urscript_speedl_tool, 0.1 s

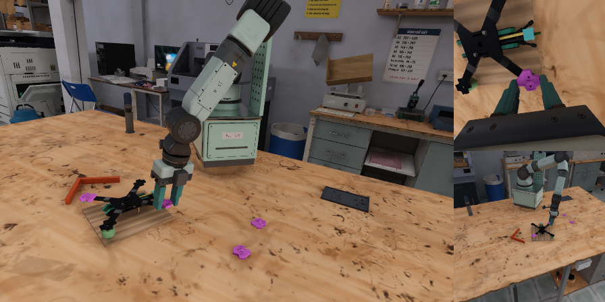R -137 400 611, -19 98 1, 73 14 67, 41. Camera 1220, 3 37 93, 100 -7 0

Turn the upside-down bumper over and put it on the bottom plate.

speedl(in_tool([-0.001, -0.004, 0.004, -0.24, -0.29, -0.01]), a=5)
rq_move(172)
